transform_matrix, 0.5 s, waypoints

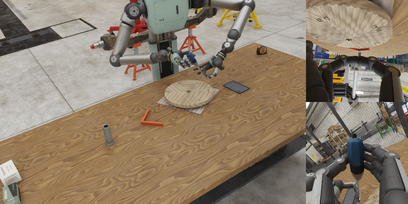R 566 -16 1038, 86 49 15, 49 -71 -50, 25, tips 0 -23 145, 23 20 147, 0 19 146, -23 19 146. L 545 85 880, 20 -75 -63, 97 26 0, 0, tips 0 9 129, 23 -92 137, 0 -4 131, -23 -95 135. Base. Camera 2112 -591 1801, -83 17 -53, 27 96 -11
right matrix: 0.133 0.495 0.859 0.566 -0.503 -0.713 0.488 -0.016 0.854 -0.497 0.154 1.038; gripper: 0.025; thumb: 0.000 -0.023 0.145; index: 0.023 0.020 0.147; middle: 0.000 0.019 0.146; ring: -0.023 0.019 0.146
left matrix: -0.161 0.966 0.204 0.545 0.605 0.260 -0.752 0.085 -0.780 0.002 -0.626 0.880; gripper: 0.000; thumb: 0.000 0.009 0.129; index: 0.023 -0.092 0.137; middle: 0.000 -0.004 0.131; ring: -0.023 -0.095 0.135
base: 0.000 0.000 0.000

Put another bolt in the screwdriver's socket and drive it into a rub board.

right matrix: 0.140 0.497 0.856 0.566 -0.501 -0.711 0.494 -0.016 0.854 -0.498 0.150 1.038; gripper: 0.010; thumb: 0.000 0.009 0.129; index: 0.023 0.003 0.141; middle: 0.000 0.000 0.139; ring: -0.023 0.000 0.138
left matrix: -0.168 0.965 0.203 0.547 0.609 0.264 -0.748 0.073 -0.775 -0.003 -0.632 0.896; thumb: 0.000 0.006 0.127; index: 0.023 -0.089 0.139; middle: 0.000 -0.001 0.130; ring: -0.023 -0.096 0.134
